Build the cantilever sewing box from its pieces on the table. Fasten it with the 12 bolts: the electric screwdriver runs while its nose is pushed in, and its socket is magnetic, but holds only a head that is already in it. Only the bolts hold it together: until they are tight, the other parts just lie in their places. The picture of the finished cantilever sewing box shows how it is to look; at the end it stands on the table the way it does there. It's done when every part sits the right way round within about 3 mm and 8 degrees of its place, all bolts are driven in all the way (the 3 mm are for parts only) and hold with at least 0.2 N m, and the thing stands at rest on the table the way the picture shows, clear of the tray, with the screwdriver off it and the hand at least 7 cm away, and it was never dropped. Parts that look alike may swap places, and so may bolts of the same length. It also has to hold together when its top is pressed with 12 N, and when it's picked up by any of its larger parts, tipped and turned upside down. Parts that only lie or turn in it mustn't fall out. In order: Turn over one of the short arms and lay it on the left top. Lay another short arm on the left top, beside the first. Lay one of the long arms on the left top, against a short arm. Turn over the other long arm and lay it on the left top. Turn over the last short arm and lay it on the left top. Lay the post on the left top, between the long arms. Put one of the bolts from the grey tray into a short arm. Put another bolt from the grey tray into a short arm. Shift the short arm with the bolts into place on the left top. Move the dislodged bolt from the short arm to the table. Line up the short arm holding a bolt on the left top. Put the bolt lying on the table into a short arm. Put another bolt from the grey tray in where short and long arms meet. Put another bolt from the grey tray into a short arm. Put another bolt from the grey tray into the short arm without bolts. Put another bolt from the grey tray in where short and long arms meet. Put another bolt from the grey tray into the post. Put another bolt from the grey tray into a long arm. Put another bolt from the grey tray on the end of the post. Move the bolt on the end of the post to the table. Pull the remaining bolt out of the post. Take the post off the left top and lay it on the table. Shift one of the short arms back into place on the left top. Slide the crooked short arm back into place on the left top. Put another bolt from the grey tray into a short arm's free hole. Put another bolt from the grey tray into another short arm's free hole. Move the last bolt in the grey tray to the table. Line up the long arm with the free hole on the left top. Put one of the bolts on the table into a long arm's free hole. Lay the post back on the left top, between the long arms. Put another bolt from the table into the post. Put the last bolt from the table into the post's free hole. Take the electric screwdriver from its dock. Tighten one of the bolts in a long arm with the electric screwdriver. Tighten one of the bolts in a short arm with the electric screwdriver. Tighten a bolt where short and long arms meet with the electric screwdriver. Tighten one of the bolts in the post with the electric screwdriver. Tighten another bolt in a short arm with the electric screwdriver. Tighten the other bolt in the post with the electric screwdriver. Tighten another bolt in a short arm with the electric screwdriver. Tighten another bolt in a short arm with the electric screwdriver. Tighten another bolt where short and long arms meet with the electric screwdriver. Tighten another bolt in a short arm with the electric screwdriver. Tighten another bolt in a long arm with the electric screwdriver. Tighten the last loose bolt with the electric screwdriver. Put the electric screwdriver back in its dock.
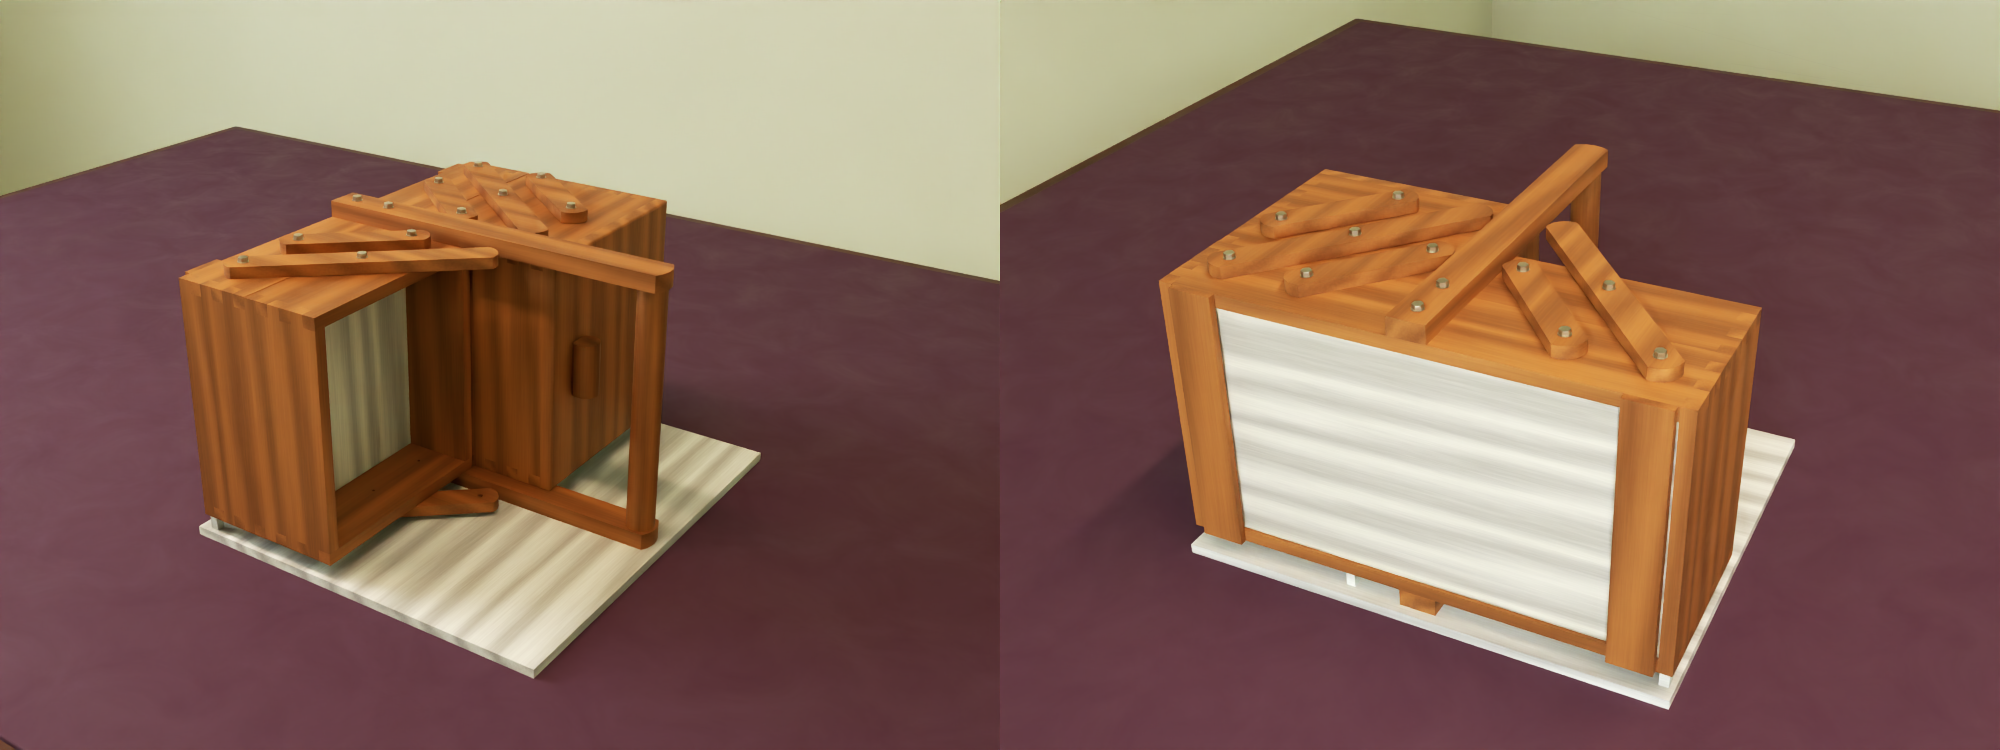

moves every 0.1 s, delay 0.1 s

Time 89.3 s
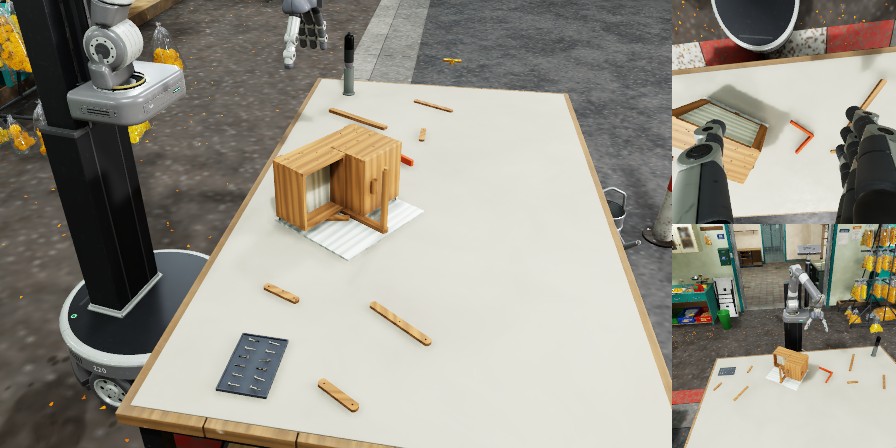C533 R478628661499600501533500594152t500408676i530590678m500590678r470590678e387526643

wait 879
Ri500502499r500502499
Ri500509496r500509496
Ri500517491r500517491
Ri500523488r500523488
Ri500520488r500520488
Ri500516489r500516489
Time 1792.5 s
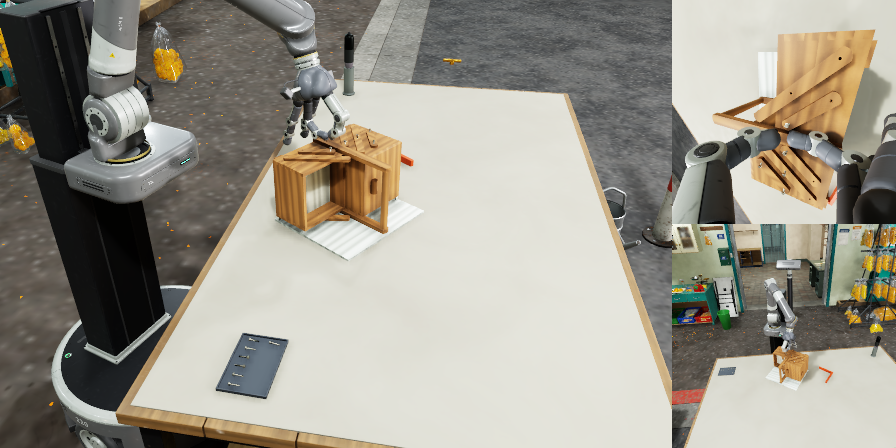C533 R496659586527593475432537564007t500484658i530625657m500514660r470624657e394548582

hold
hold
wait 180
R500497500
R499493500
R499487499500501501500
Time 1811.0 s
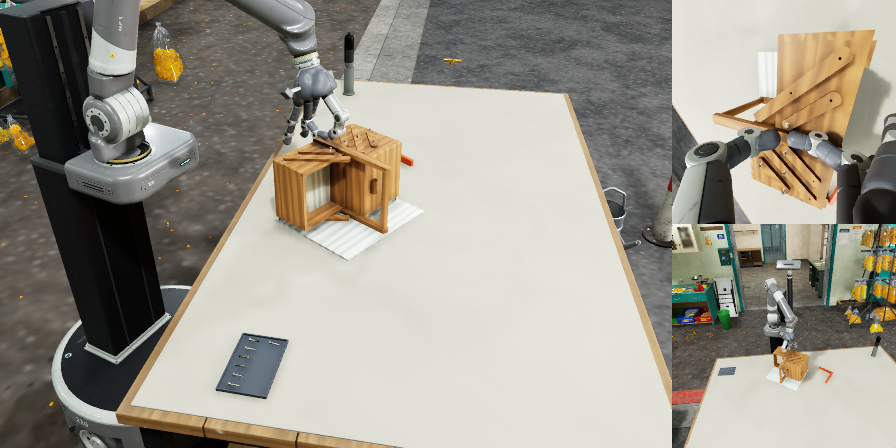C533 R497659587527593475432537564007t500484658i530625657m500514660r470624657e393549583

R499480497500503501500
R498478493501507501500t500501500
R496480487502513502500
R495487481504519503500
R496495476505524504500
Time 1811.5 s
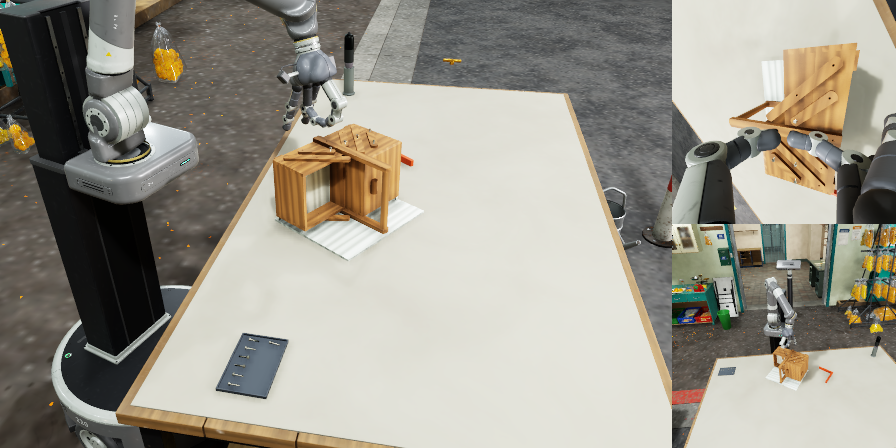C533 R495649583522594473440534572007t500484658i530625657m500514660r470624657e390548584

R495501472505527504500
R493505470506529503500
R492506470507530502500
R492507470507530501500
R491507469507530501500
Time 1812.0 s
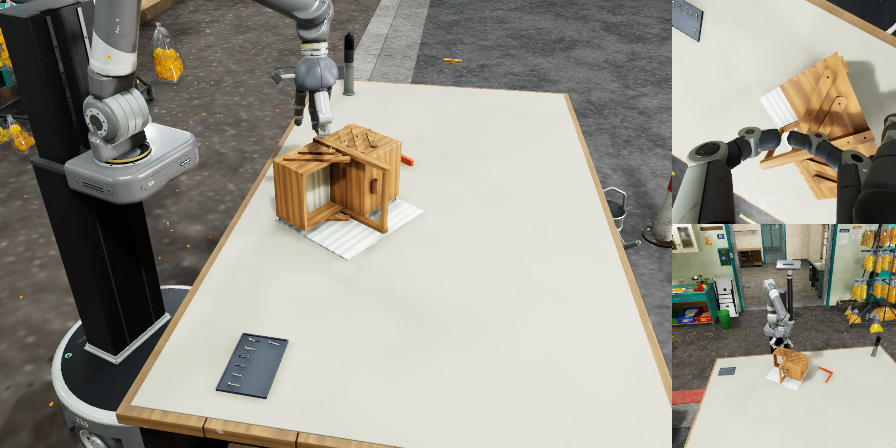C533 R491649569504598478483522596007t500484658i530625657m500514660r470624657e395550579

R490506468507530500500
R490506468507530499500
R491506469507530498500
R491506469506530497500
R491506469504530497500
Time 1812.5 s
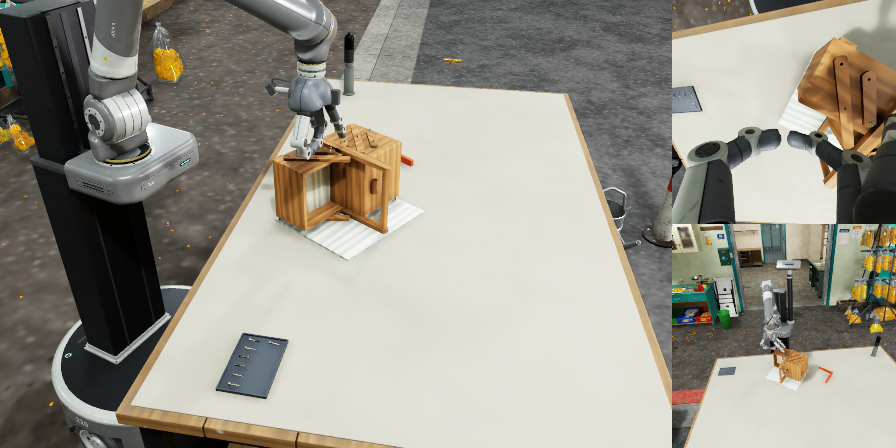C533 R486653552496600493541508591006t500484658i530625657m500514660r470624657e397551573

R490508469503530497500
R490510468503529497500
R490512467502530498500
R491515468500530499500
R491518469500530500500
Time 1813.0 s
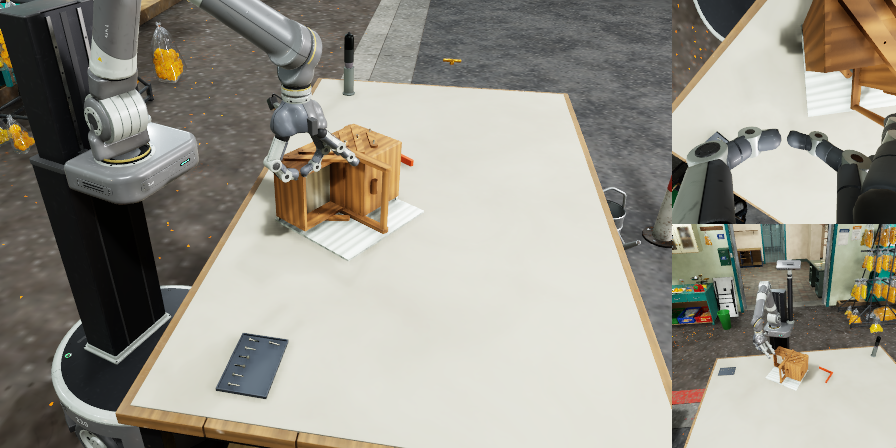C533 R481658534500600501585500552006t500484658i530625657m500514660r470624657e397551569

R490518469500530500500
R490518469499531500500
R490519469499531500500
R491519469500530500500
R490519469499530500500
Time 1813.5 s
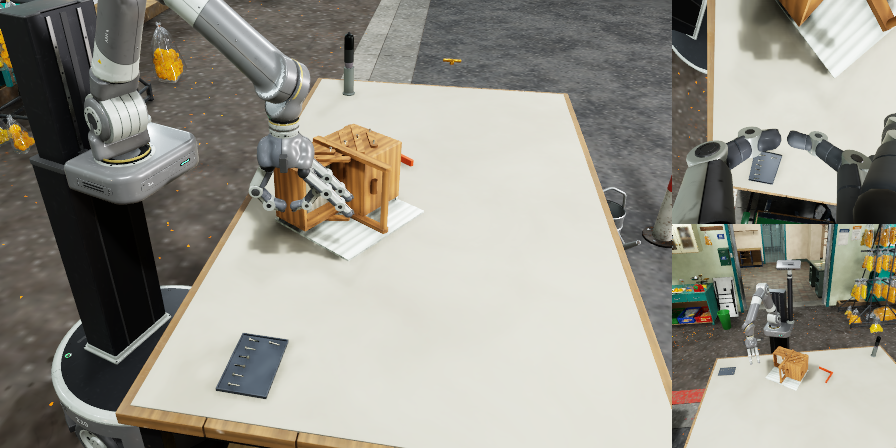C533 R476668516500600501600500494006t500484658i530625657m500514660r470624657e401554562

R490518470498530500500
R491517471498530499500
R492518471497530500500
R492519471496530501500
R492519470495530502500
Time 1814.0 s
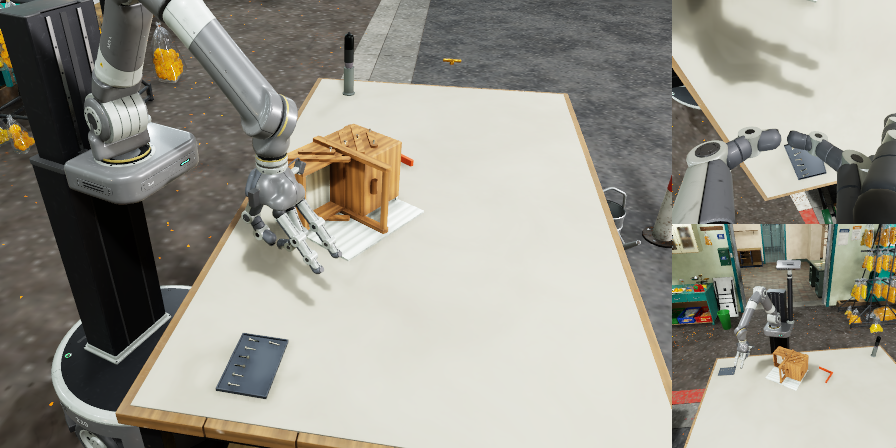C533 R471679499499600499579500439006t500484658i530625657m500514660r470624657e407559555

R492519470494530503500
R492519470495530503500
R493517471495529504500
R492517471496529505500
R492517471496529505500
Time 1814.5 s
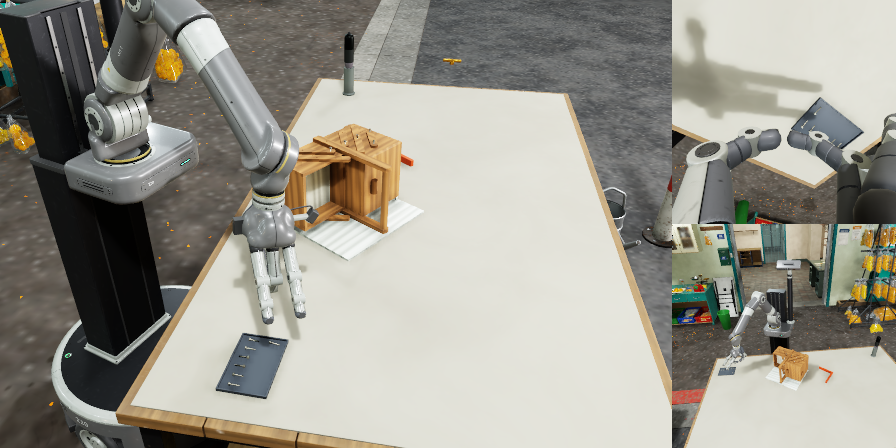C533 R466689481490599493532496405006t500484658i530625657m500514660r470624657e418567549

R491518470497529505500
R491519470498530505500
R492519470498529505500
R493519471499526505500
R494518475499522505500
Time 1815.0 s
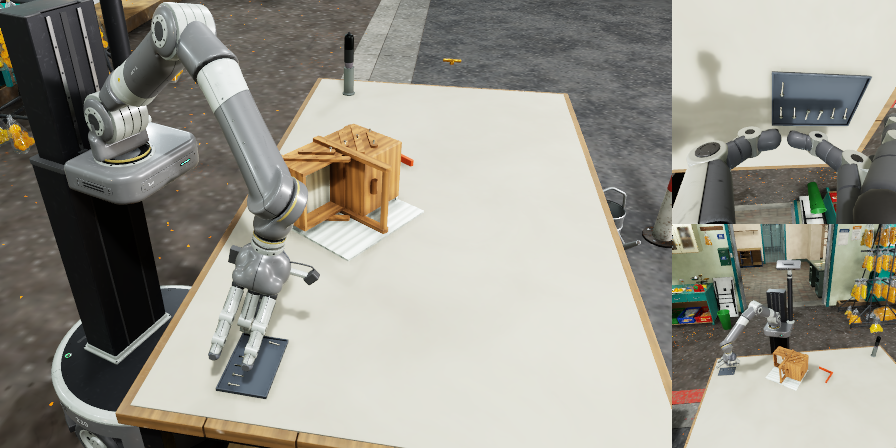C533 R461699465477597498475492404006t500484658i530625657m500514660r470624657e430584539

R495516481500517504500
R497512488500512502500
R498509494499506500500
R499505498499502500500
R500502499500500500500
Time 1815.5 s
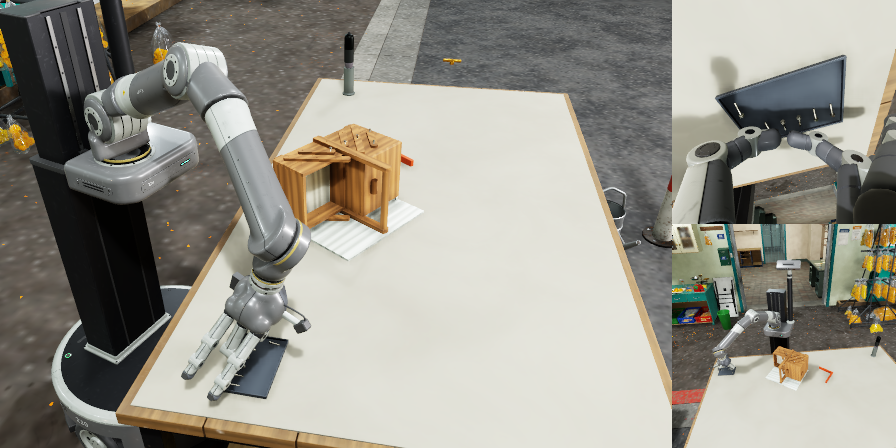C533 R458707455472596506448490415006t500484658i530625657m500514660r470624657e434598530

hold
hold
hold
hold
hold
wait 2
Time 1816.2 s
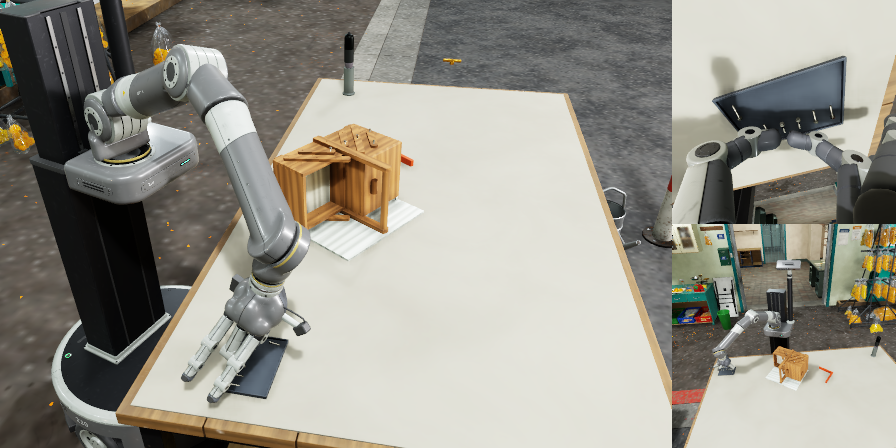C533 R458708455472596506448490415006t500484658i530625657m500514660r470624657e434599529

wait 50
R501501500501501501500
R502503499502501501500
R502505498503501502500
R501505499
R500505500
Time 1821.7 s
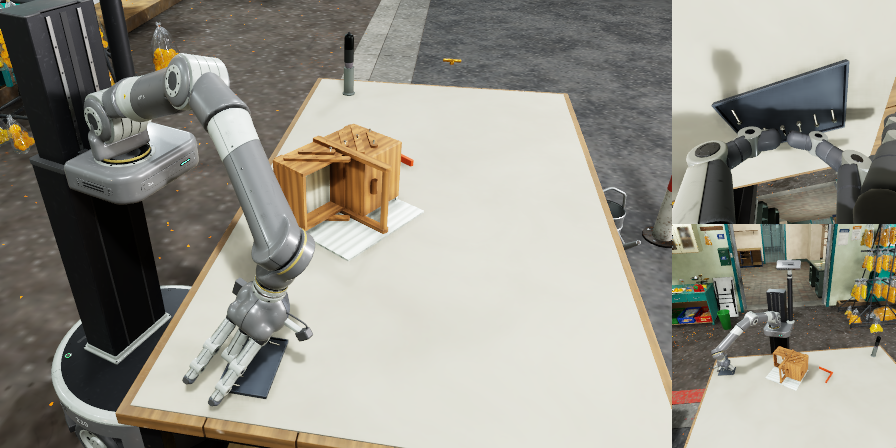C533 R459709455470595509447491416006t500484658i530625657m500514660r470624657e435603527

R500504500
R500503500
R500503500
R500503501
R500502500
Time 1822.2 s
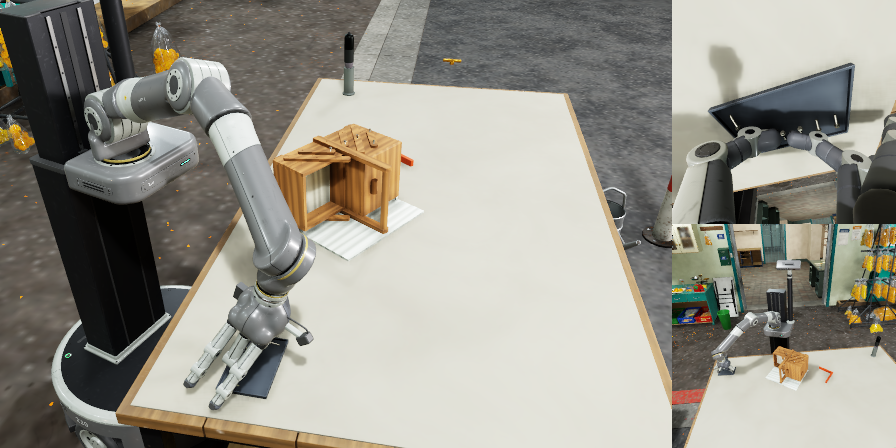C533 R459711455470595509447491416006t500484658i530625657m500514660r470624657e435604527

R500500500
hold
hold
hold
hold
hold
hold
Rt500499501
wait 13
Rt500498500
hold
hold
Rt500499501
hold
R500500499t500500501
R499500498
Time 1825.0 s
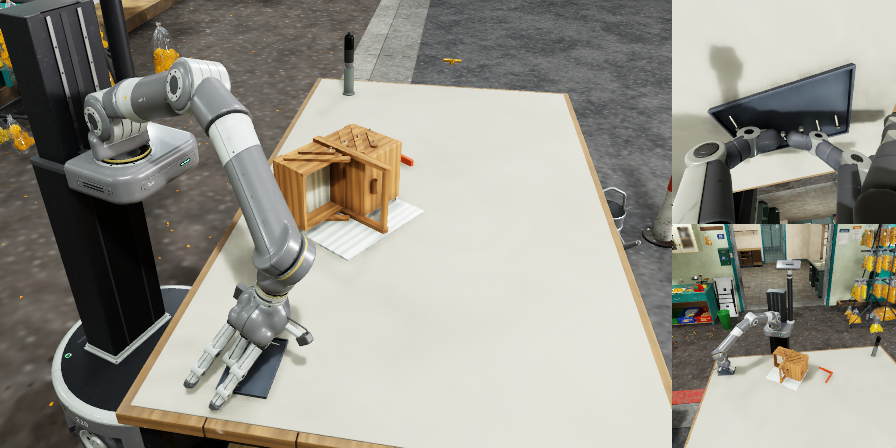C533 R459712455470595509447491416007t500483658i530625657m500514660r470624657e435604527

hold
R500500500
Rt500505500m500495500
hold
Rt500505500
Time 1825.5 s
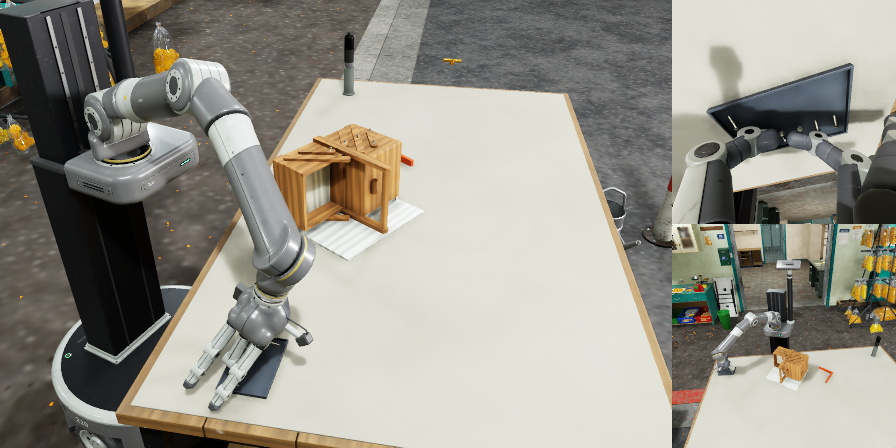C533 R458711454470595509447491416006t500484658i530625657m500513660r470624657e435604527

Rt500505500m500496500
R500500501t500500499i500499501m500498499
Rt500501498i500494505m500496498r500495504
R500500500i500493506r500493506
R500498500t500502498i500493506m500496498r500493506
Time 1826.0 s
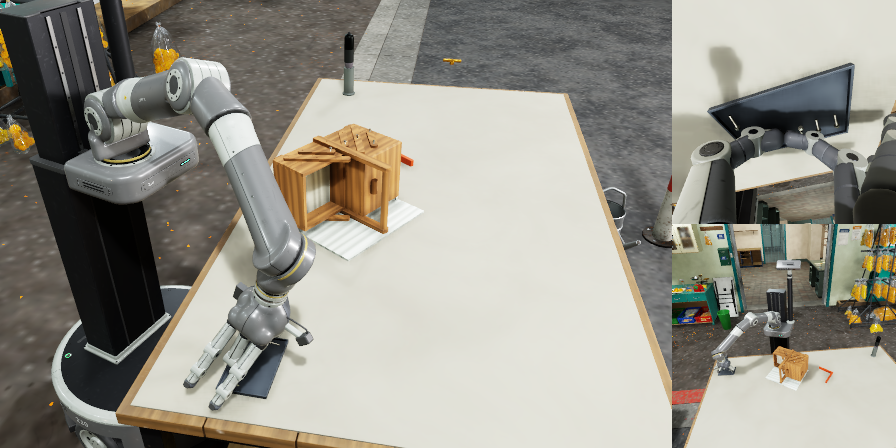C533 R458711455470595509447491416000t500488658i530624658m500509660r470624658e435604527

R500496500t500502499i500492506r500492506
R500493500i500492506r500492506
R500491500i500492506r500493505
R500489500i500493505r500494504
R500489500i500495503
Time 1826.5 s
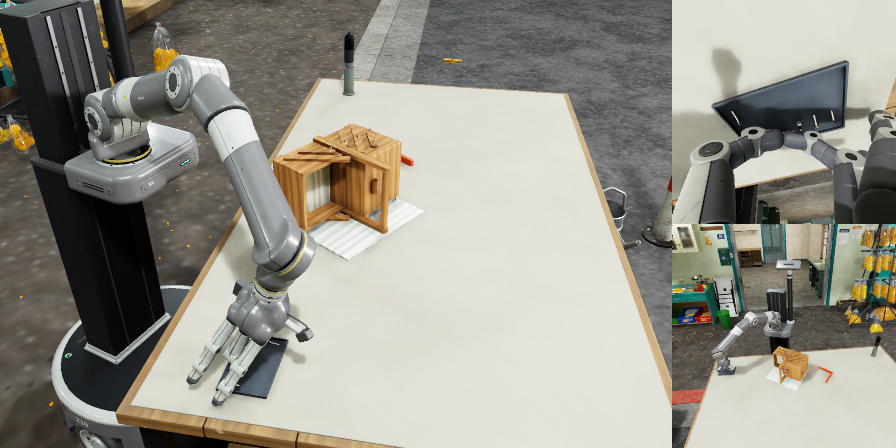C533 R459709455470595509447491416000t500488657i530612667m500508659r470612667e435603527

R500490500i500498501r500497502
R500493500i500499500r500497502
Ri500498501
hold
Rr500499500
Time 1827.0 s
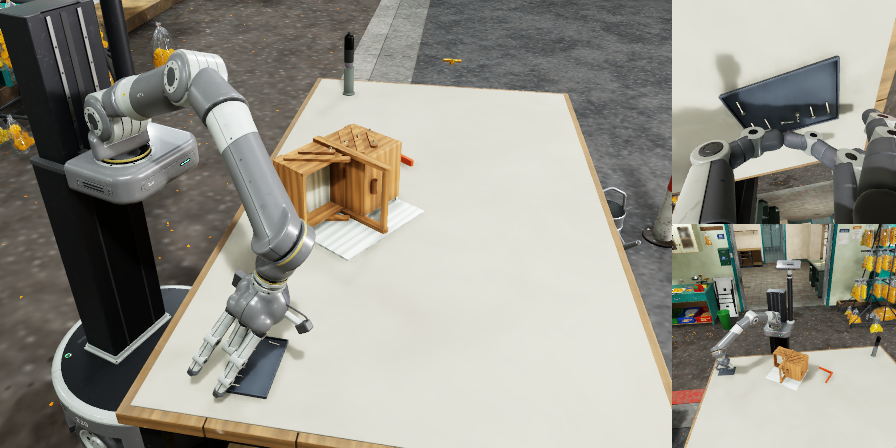C533 R459704455470595509447491416000t500488657i530606670m500508659r470607671e434601528

hold
Rr500499500e504502503
hold
hold
hold
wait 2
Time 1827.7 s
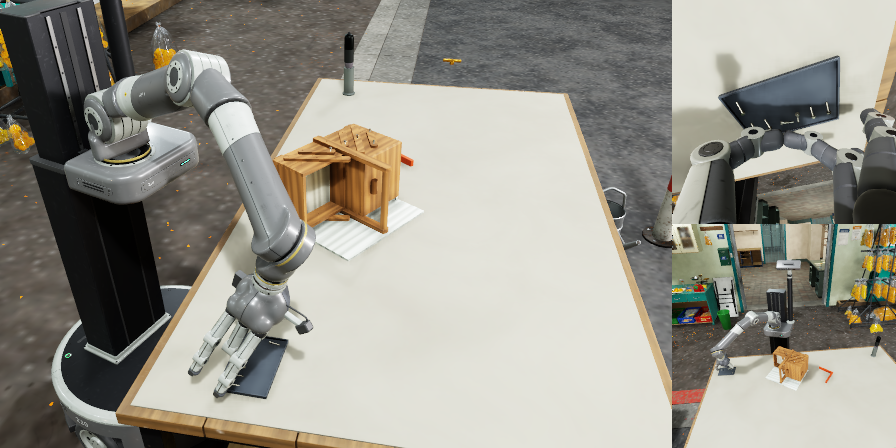C533 R459704455470595509447491416000t500488657i530605671m500508659r470605671e435601529

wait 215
R500499500500501500500
R499498500500504499500
R499498500499508498500r500501500
R499496500498513496500t500501499i500505497m500499499r500505497
R499495501497519494500t500498500i500513491m500503500r500513491
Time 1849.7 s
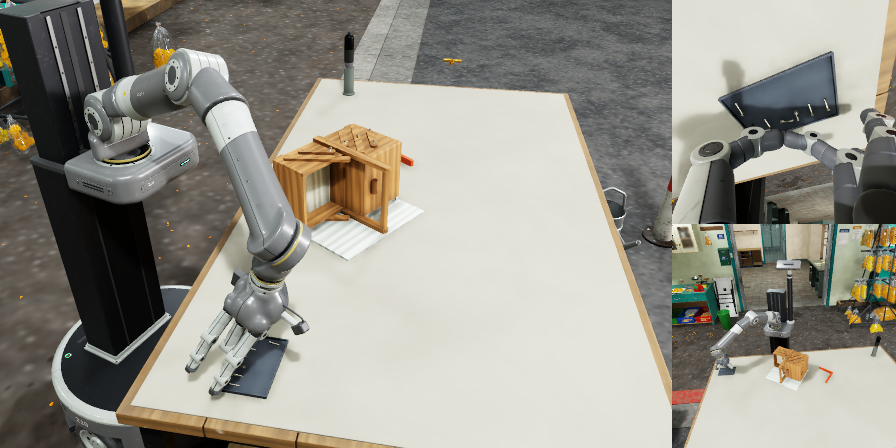C533 R458704455473596511439492421000t500488657i530605671m500508659r470606671e435601528

R498496500495524493500t500496501i500516489m500505501r500516489
R498498500493527493500i500515489m500505501r500514490
R498500501491527494500r500509493
R498500502489527495500t500499500
R499500502487527496500
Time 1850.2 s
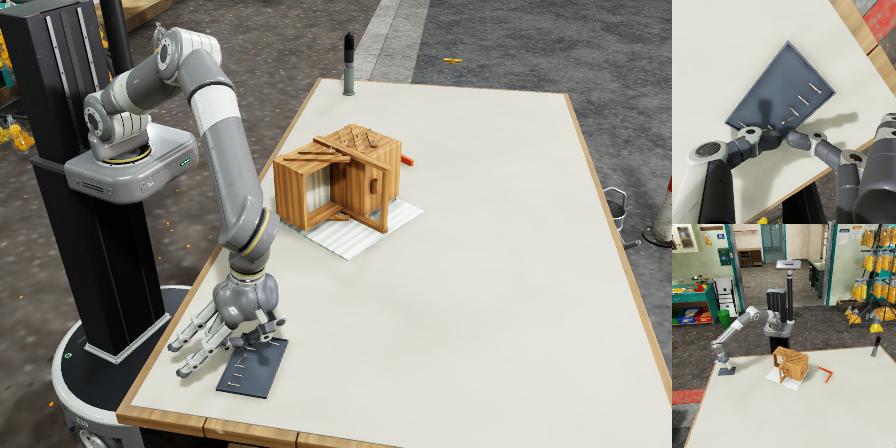C533 R457703455489599507409493460005t500485658i530623658m500513660r470624658e432592532

R500501502487527498500i500502498
R500502502487527500500
R500502502488528502500
R501504502491527504500
R501506501493525504500
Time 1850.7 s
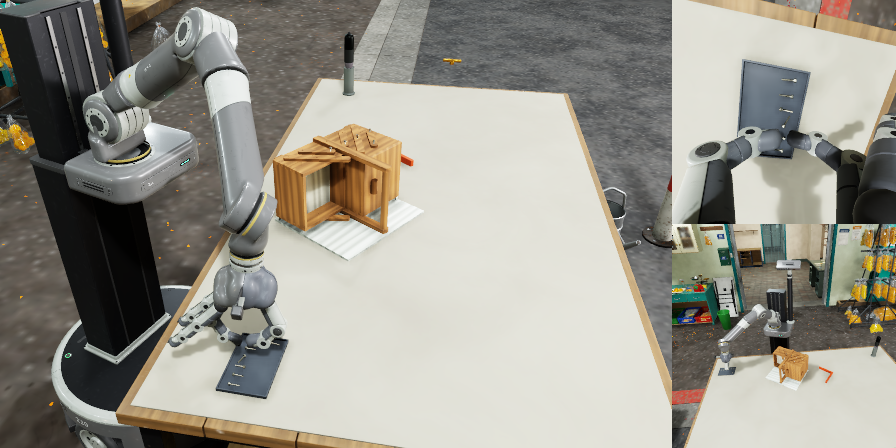C533 R457703456489599489402490515006t500485658i530623659m500514660r470624657e438587545

R501508500495521504500
R500508501497516504500
R500507500499510502500
R500505500499505501500
R499503500
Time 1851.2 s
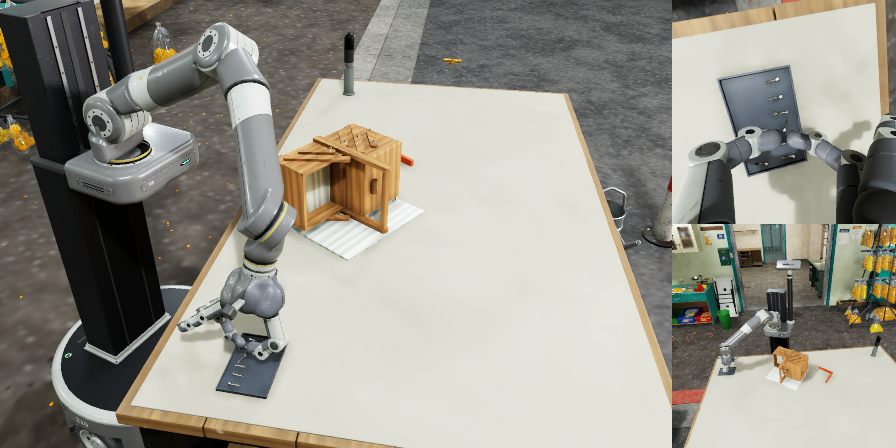C533 R457707456479597488412487546006t500485658i530623659m500514660r470624657e446596550

R500501501500500500500
hold
hold
hold
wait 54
R499502500
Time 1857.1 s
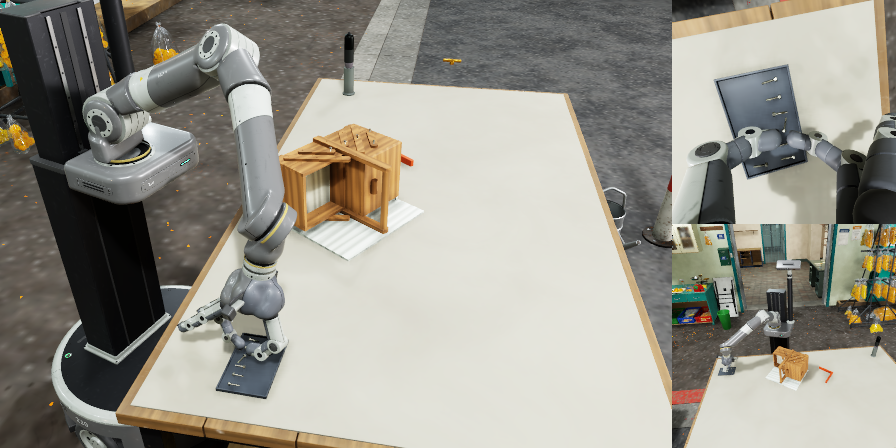C533 R457708456479597488412487546006t500485658i530623659m500514660r470624657e447597550

R498505500
R498506500500501500500
R500504500
R501503500
R500504500
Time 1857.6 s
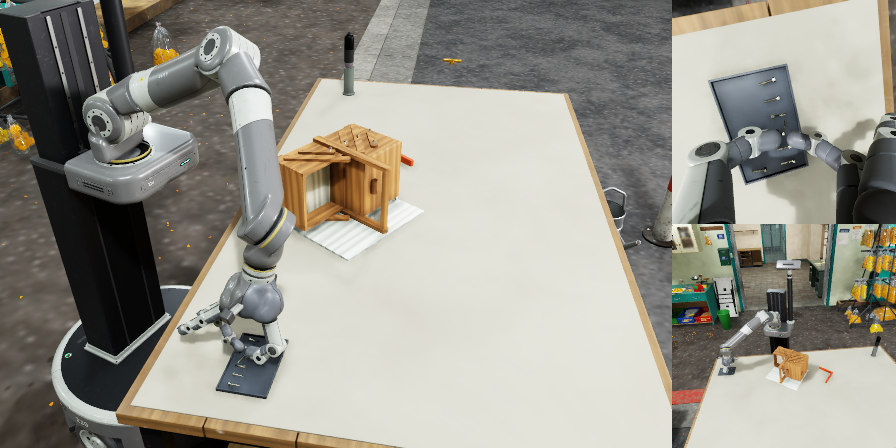C533 R456710456479597488413487547006t500485658i530623659m500514660r470624657e447598549

R500504500
R500503500
R500502500
R500502500
R500502501
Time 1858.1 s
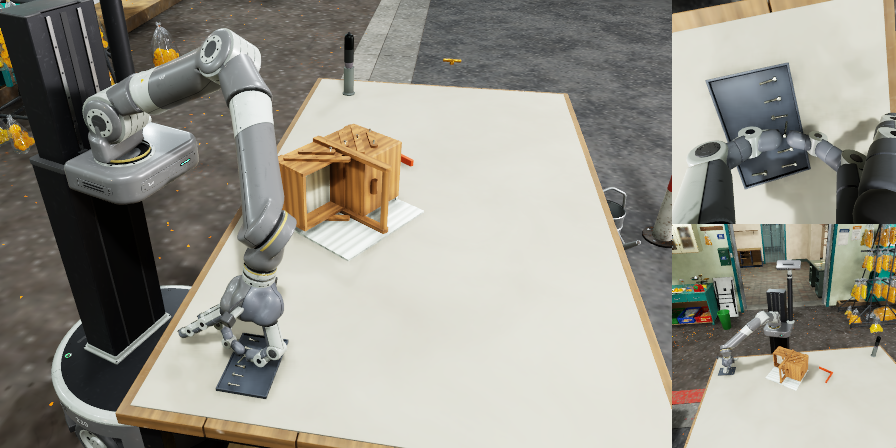C533 R456711456479597488413487547006t500485657i530623659m500514660r470624657e448599549

R500503501
R500500500t500499501
hold
hold
hold
Rt500498501
hold
hold
hold
hold
hold
Rt500499502
hold
hold
hold
hold
Rt500498501
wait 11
R501501499
R502501498t500501500i500502498m500497500
Rt500505500m500495500
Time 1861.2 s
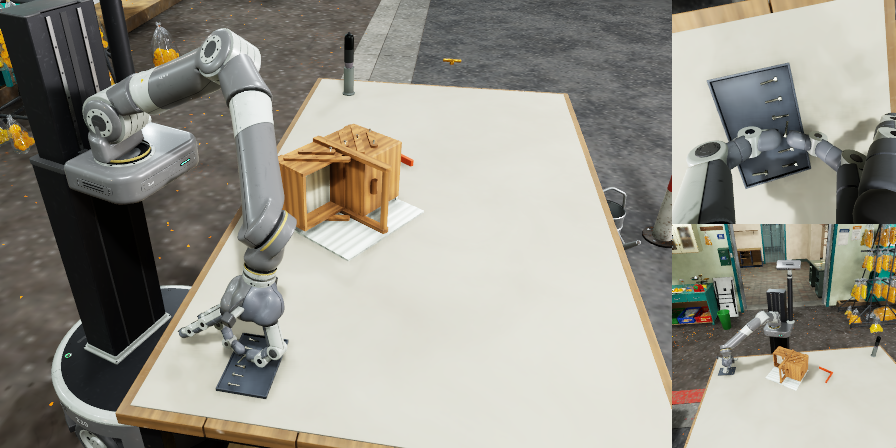C533 R457711456479597488413487547006t500484658i530623659m500514660r470624657e448599549

Rm500495500
Rt500504500m500495500
Rt500499500m500499499
Rt500501498i500501499m500496497r500499501
Ri500497502m500495497r500495504
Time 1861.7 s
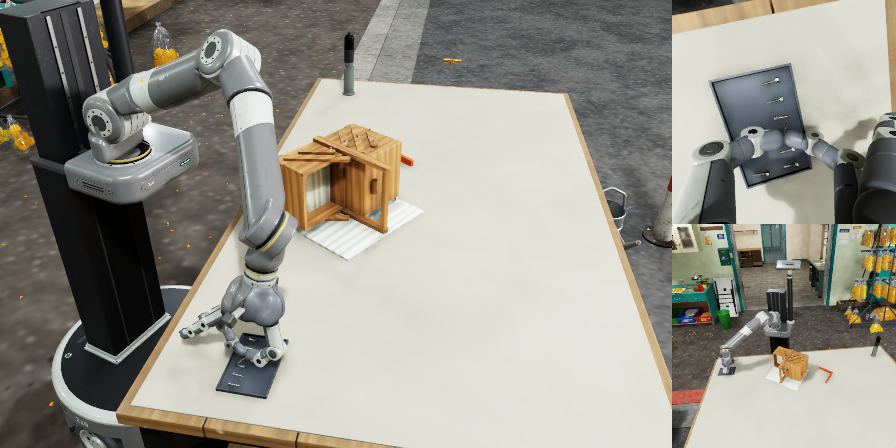C533 R457711456479597488413487547000t500487658i530622659m500510661r470624657e448599549

R500499500t500502499i500495504r500493506
R500497500i500496504r500493506
R500495500i500499501r500492506
R500493500r500495504
R500491500i500499501
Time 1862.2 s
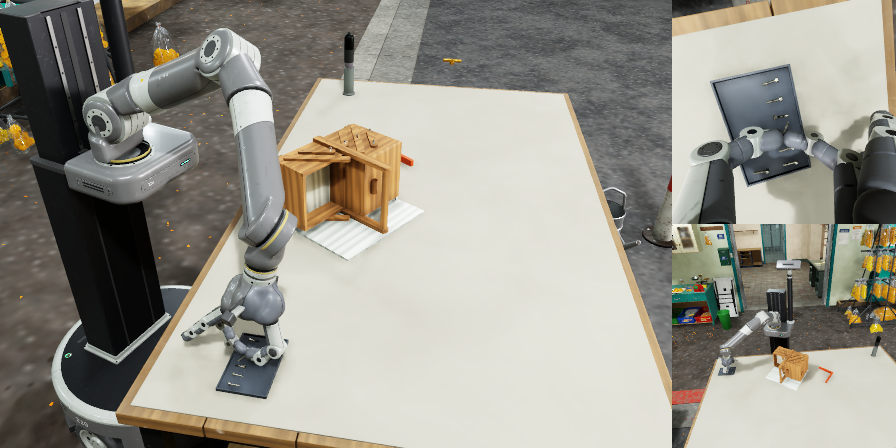C533 R457710456479597488413487547000t500487658i530615665m500509660r470615665e448598549

R500489500r500498502
R500489500r500499500
R500490500
R500494500r500502498
hold
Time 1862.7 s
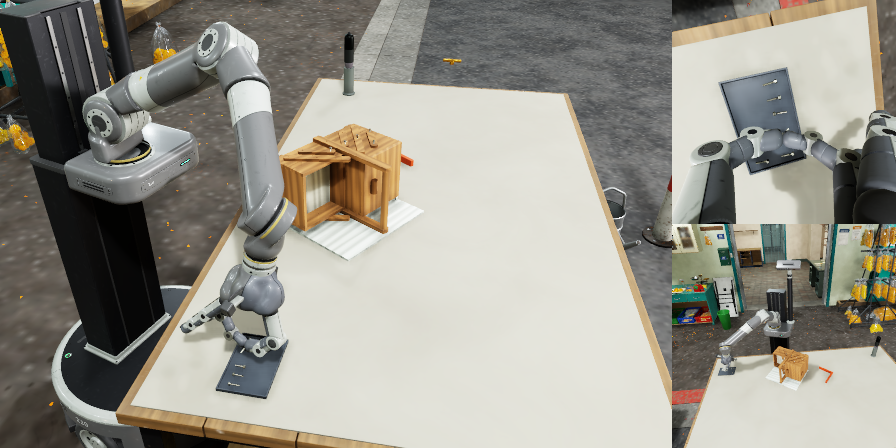C533 R457704456479597488413487547000t500487658i530614666m500508660r470608670e447596550

R500500499
hold
Re505505504
hold
R500500501
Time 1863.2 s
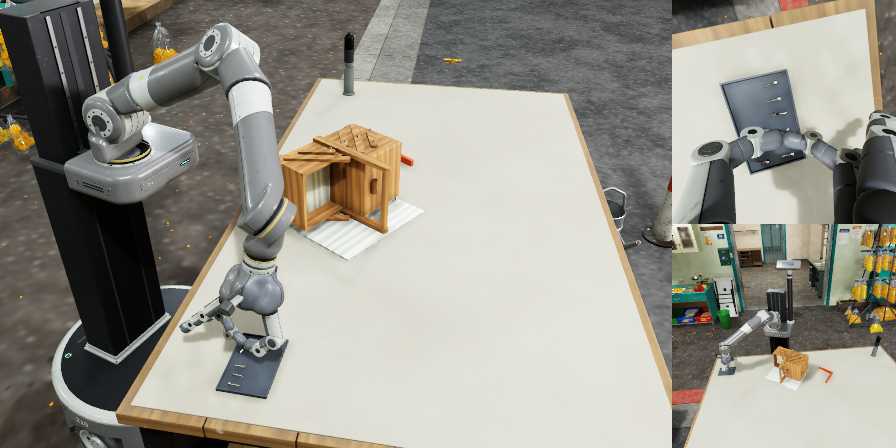C533 R457704456479597488413487547000t500487658i530614666m500508660r470608670e447597551

hold
hold
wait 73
R500498501i500501499r500507495
R500496503500499500500i500502499m500498499r500508494
R501493508500498499500
